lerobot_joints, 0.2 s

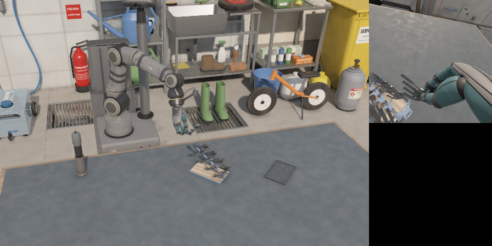R joints -52 3 -14 101 -20 57 93, 428 246 976, 0 43 -90, 75 -60 -28, 0, tips 13 32 104, 18 43 105, 3 44 105. Torso joints 429. Base. Camera 1741 -135 1843, -82 23 -52, 27 96 1
{"j1.pos": -52.1, "j2.pos": 2.5, "j3.pos": -14.4, "j4.pos": 101.0, "j5.pos": -19.5, "j6.pos": 56.7, "j7.pos": 93.3, "grip.pos": 0, "thumb_x.pos": 12.6, "thumb_y.pos": 32.1, "thumb_z.pos": 104.2, "index_x.pos": 18.2, "index_y.pos": 43.2, "index_z.pos": 105.5, "middle_x.pos": 3.2, "middle_y.pos": 44.0, "middle_z.pos": 104.6, "t1.pos": 429.4, "forward.pos": 0.0, "left.pos": 0.0, "turn_left.pos": 0.0}

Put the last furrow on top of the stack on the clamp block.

{"j1.pos": -52.5, "j2.pos": 5.1, "j3.pos": -13.8, "j4.pos": 104.3, "j5.pos": -20.4, "j6.pos": 50.5, "j7.pos": 95.1, "grip.pos": 0, "thumb_x.pos": 13.0, "thumb_y.pos": 40.5, "thumb_z.pos": 101.2, "index_x.pos": 17.1, "index_y.pos": 38.2, "index_z.pos": 103.5, "middle_x.pos": 3.5, "middle_y.pos": 40.8, "middle_z.pos": 103.1, "t1.pos": 429.4, "forward.pos": 0.0, "left.pos": 0.0, "turn_left.pos": 0.0}
